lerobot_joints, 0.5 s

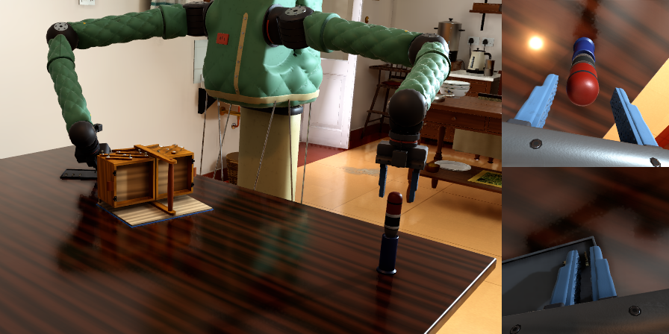R joints 82 32 -119 94 -76 92 -159, 621 -196 24, -60 -31 -74, -57 81 13, 12. L joints 66 83 -76 70 91 -79 2, 651 925 202, 0 0 -100, -26 97 0, 59. Torso joints 753. Camera 1954 1449 631, -78 -57 -27, -60 80 5
{"right_j1.pos": 81.7, "right_j2.pos": 32.2, "right_j3.pos": -118.9, "right_j4.pos": 93.6, "right_j5.pos": -75.6, "right_j6.pos": 92.4, "right_j7.pos": -158.8, "right_grip.pos": 11, "left_j1.pos": 66.1, "left_j2.pos": 82.7, "left_j3.pos": -76.1, "left_j4.pos": 70.3, "left_j5.pos": 90.5, "left_j6.pos": -79.1, "left_j7.pos": 2.2, "left_grip.pos": 54, "t1.pos": 752.8}

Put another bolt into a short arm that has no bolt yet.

{"right_j1.pos": 81.4, "right_j2.pos": 32.1, "right_j3.pos": -118.9, "right_j4.pos": 93.5, "right_j5.pos": -76.1, "right_j6.pos": 91.9, "right_j7.pos": -158.7, "right_grip.pos": 0, "left_j1.pos": 66.1, "left_j2.pos": 82.7, "left_j3.pos": -76.1, "left_j4.pos": 70.3, "left_j5.pos": 90.5, "left_j6.pos": -79.1, "left_j7.pos": 2.3, "left_grip.pos": 54, "t1.pos": 752.8}
